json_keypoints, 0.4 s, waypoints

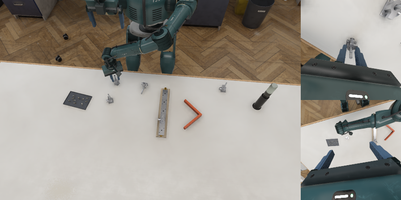R 402 -110 483, -1 0 -100, 0 100 0, 110. L 357 -169 42, 0 0 -100, 48 -88 0, 26. Base. Camera 1078 169 1035, -51 -9 -86, -12 99 -3
{"right": {"points": [403.0, -110.0, 602.7, 402.1, -175.0, 482.7, 401.9, -45.0, 482.7]}, "left": {"points": [357.4, -169.3, 161.8, 368.2, -189.1, 41.8, 346.3, -148.7, 41.9]}, "base": [0.0, 0.0, 0.000]}

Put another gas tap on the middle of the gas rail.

{"right": {"points": [402.9, -109.9, 603.1, 402.0, -174.8, 483.1, 401.8, -44.8, 483.1]}, "left": {"points": [357.6, -169.2, 162.5, 362.5, -177.8, 42.5, 352.8, -160.3, 42.5]}}
